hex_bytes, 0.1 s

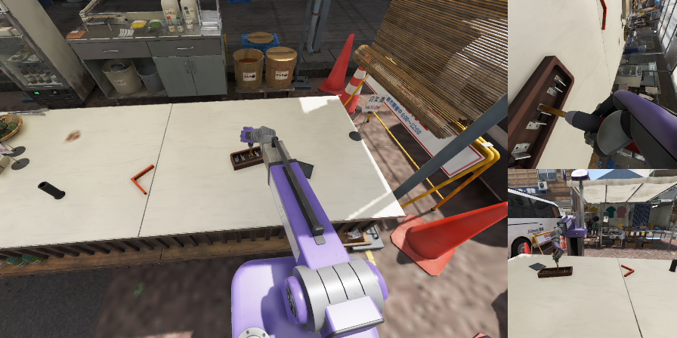R -13 748 740, 23 71 67, -97 12 20, 4, tips 13 39 120, 21 64 123, 4 52 119, -12 57 120, -27 58 108. Base. Head -5 54. Camera 1653, 0 81 59, 100 0 0

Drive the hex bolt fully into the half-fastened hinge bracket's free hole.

800800800800800800FFE800800800800800800800800800800800800800800800800800800800800
